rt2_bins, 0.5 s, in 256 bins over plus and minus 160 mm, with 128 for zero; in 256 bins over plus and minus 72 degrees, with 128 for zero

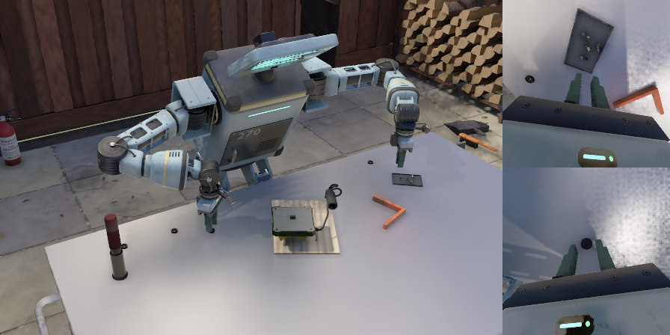R 318 -308 29, 0 0 -100, 68 -74 0, 34. L 380 457 89, 0 0 -100, 88 -48 0, 18. Base. Camera 1717 -903 1170, -75 40 -52, 48 88 0

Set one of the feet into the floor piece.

0 128 128 122 128 128 128 175 128 128 128 128 128 128 212 128 128 128
